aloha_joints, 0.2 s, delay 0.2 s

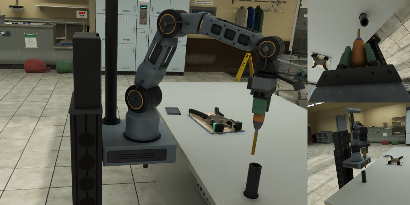R joints 47 16 89 1 76 -1, 372 -330 288, 0 0 -100, -71 -70 0, 34. Torso joints 430. Base. Camera -151 -1150 567, 20 93 -29, 98 -20 5
[0.813, 0.277, 1.546, 0.013, 1.322, -0.024, 0.36, 0.430, 0.000, 0.000, 0.000]

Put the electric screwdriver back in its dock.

[0.870, 0.367, 1.544, 0.014, 1.234, -0.002, 0.26, 0.430, 0.000, 0.000, 0.000]
